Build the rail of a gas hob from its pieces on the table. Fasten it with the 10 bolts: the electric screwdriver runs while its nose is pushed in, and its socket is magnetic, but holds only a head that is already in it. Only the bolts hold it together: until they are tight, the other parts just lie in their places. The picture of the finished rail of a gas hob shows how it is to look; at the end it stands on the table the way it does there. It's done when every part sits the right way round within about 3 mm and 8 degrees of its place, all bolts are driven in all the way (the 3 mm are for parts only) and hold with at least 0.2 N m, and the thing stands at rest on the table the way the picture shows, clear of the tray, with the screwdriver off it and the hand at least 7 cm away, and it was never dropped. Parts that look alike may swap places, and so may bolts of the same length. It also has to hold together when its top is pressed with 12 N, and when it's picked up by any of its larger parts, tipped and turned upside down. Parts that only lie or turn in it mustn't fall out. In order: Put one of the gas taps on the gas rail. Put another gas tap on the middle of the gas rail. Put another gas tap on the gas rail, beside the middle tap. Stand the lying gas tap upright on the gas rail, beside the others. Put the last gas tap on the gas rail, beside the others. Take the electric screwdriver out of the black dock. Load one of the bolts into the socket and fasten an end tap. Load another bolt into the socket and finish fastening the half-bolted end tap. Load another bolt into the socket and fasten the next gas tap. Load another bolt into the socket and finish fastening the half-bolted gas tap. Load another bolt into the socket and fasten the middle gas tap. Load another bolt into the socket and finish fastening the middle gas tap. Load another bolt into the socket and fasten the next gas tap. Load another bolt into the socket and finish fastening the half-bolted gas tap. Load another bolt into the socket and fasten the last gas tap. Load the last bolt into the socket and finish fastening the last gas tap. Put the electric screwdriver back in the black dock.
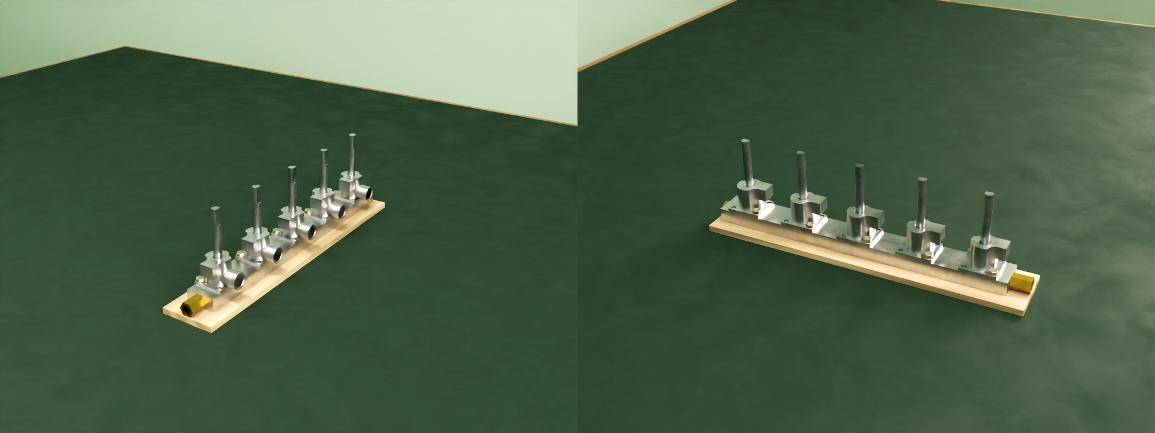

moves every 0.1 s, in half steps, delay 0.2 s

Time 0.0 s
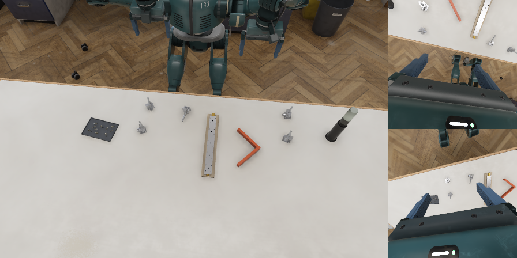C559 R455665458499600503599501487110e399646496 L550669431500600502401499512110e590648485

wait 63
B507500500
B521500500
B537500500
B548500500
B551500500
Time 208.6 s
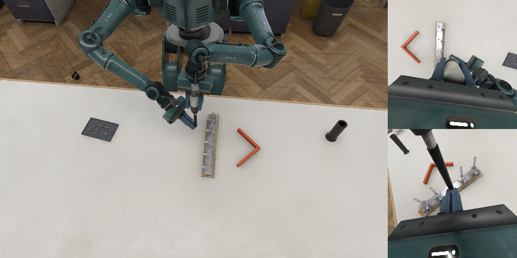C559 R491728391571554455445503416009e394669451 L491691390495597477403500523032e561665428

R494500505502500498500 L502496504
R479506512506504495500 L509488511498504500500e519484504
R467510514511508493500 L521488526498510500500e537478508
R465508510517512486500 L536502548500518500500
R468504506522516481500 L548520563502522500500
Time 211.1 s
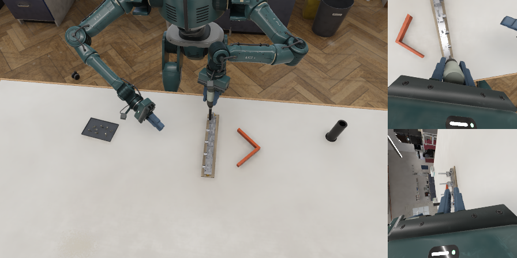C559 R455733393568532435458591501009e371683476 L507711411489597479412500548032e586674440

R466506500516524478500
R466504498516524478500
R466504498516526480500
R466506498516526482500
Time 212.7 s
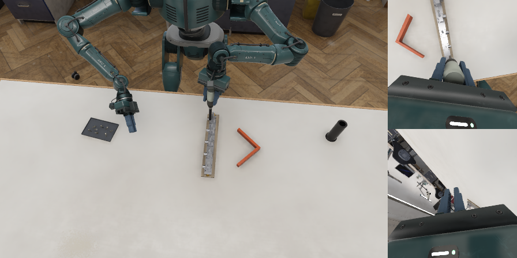C559 R424739394521546414534579551009e364674482 L507711411489597479412500548032e586674440

R460510503521528490500
R460508503521528490500
R462508502521528490500
R464510504521528490500
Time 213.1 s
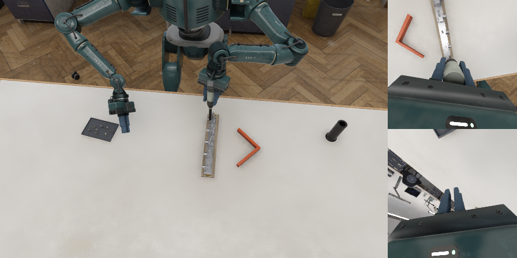C559 R416741395509558419551567554009e364670482 L507711411489597479412500548032e586674440

R464510504523526489500
R464508504523526489500
R464508506523526489500
R466508506525524487500
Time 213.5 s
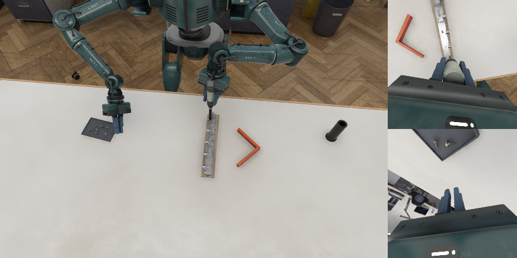C559 R408743396498571429567553552009e364666480 L507711411489597479412500548032e586674440

R468508506524524485500
R471508507524522485500
R471508507522522483500
R472506505522524481500
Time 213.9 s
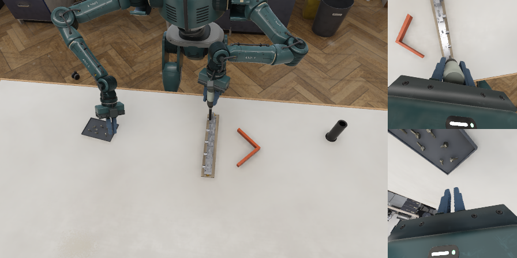C559 R401744397493583444581537546009e364663479 L507711411489597479412500548032e586674440

R473508507522524479500
R475508507520522480500
R475508507518520478500
R479512506516516478500
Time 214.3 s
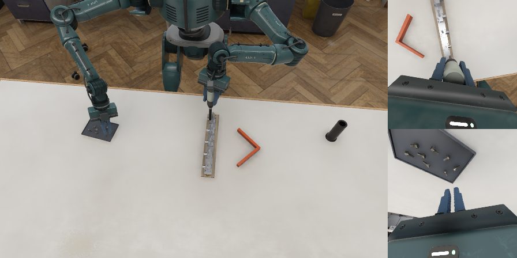C559 R395745398497592460592518535009e365661478 L507711411489597479412500548032e586674440

R486522504513510486500
R494526501506504495500
R498516502502502498500
hold
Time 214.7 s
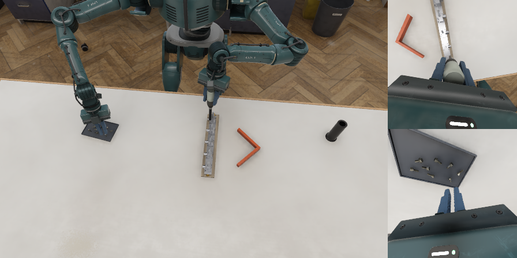C559 R391748399506595471597501525009e365663478 L507711411489597479412500548032e586674440

R500500500
hold
hold
hold
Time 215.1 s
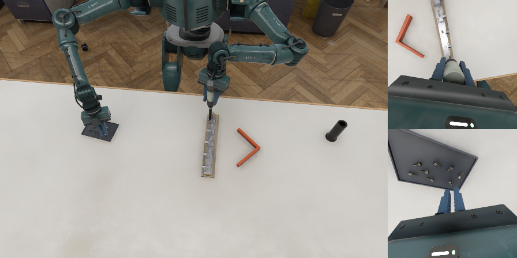C559 R391750399507596472597500524009e365664478 L507711411489597479412500548032e586674440

hold
hold
hold
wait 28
R500512500 L500504500
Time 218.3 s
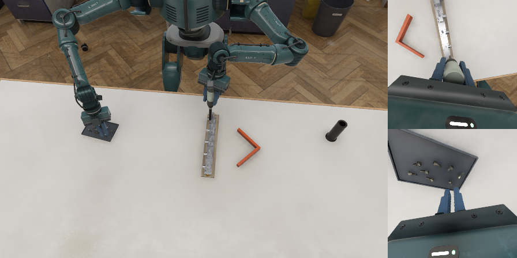C559 R391750399507596472597500524009e365664477 L507711411489597479412500548032e586674440

R500524500500498500500e507504491 L500510502
R500524500 L502512502
R500518500 L502510502
R500512502 L502512502
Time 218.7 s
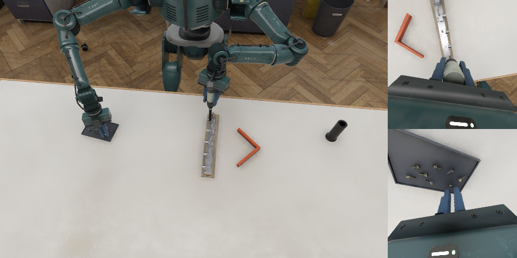C559 R391753399507596472597500525009e366665477 L507712411489597479412500548032e586674440

R500502500500500500491 L500508502
L500506500
L500504498
L502502500
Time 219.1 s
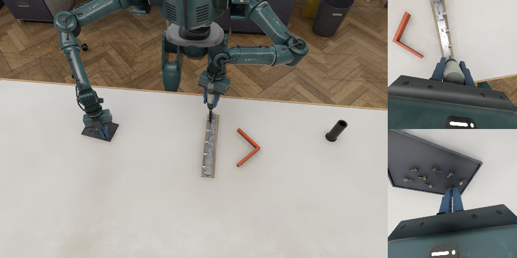C559 R391755399507596472597500525003e367666476 L507715411489597479412500548032e587675441

L504502502
hold
L500502504
L498502504
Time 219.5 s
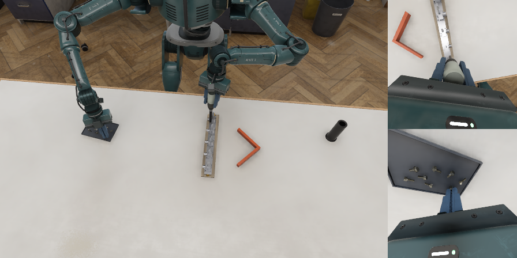C559 R391755399507596472597500525003e367666476 L507715411488597478412500548032e587675441

L496502502
L496502500
L498500498
L500500498
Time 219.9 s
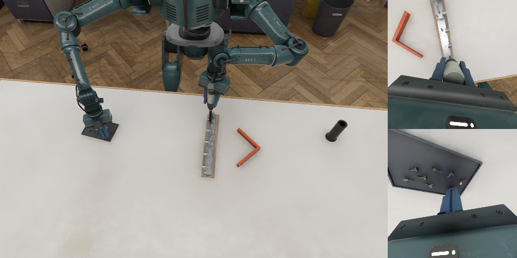C559 R391755399507596472597500525003e367666476 L507716412489597478412500548032e587676441

L502502500
hold
hold
hold
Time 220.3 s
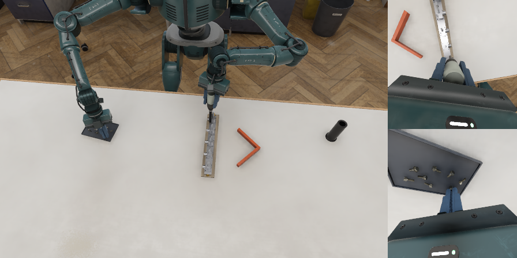C559 R391755399507596472597500525003e367666476 L507716411489597479412500548032e587676441

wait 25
R502490500500502500500 L500504500
R506470497502504502500 L500510500
R520464498506510501500 L500514500
R540474497514520502500 L500512500
